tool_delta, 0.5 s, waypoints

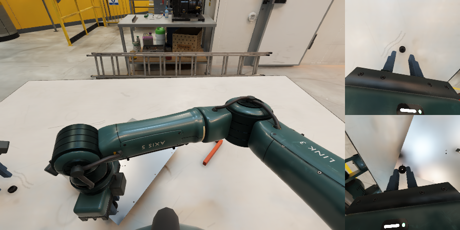R -141 404 150, 0 100 0, -4 0 100, 20. L -503 450 227, 0 100 1, 4 1 -100, 35. Base. Camera 506, 0 65 76, 100 0 0

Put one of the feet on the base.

R497501522500500500489 B500500500
